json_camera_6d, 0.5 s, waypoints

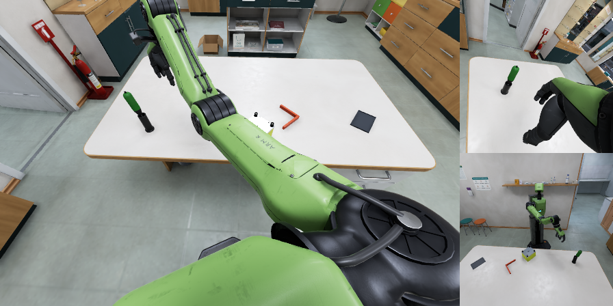R -228 -270 596, 8 61 79, -65 -57 51, 70, tips 15 5 125, 23 89 125, 6 89 126, -10 40 66. Base. Head -22 56. Camera 1435, 0 -56 -83
{"arm": {"position": [-0.228, -0.270, 0.596], "rotation": [-0.759, 0.549, -0.350, -0.646, -0.572, 0.506], "gripper": 0.070, "thumb": [0.015, 0.005, 0.125], "index": [0.023, 0.089, 0.125], "middle": [0.006, 0.089, 0.126], "ring": [-0.010, 0.040, 0.066]}, "base": [0.000, 0.000, 0.000], "head": [-0.386, 0.977]}

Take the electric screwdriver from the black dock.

{"arm": {"position": [-0.244, -0.266, 0.594], "rotation": [-0.756, 0.553, -0.349, -0.650, -0.571, 0.502], "gripper": 0.070, "thumb": [0.015, 0.005, 0.125], "index": [0.023, 0.089, 0.126], "middle": [0.006, 0.089, 0.126], "ring": [-0.010, 0.041, 0.066]}, "base": [0.131, 0.014, 0.217], "head": [-0.385, 0.975]}
